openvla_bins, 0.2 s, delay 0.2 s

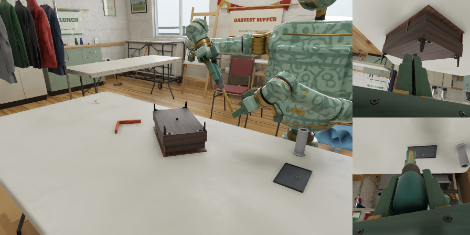R 162 -157 917, 38 92 -11, 57 -14 81, 34. L 228 -13 893, -48 40 78, -77 25 -59, 2. Base. Camera 515, -1 -93 -36

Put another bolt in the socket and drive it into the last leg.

128 128 128 128 128 128 0 126 129 128 128 128 128 0 128 128 128
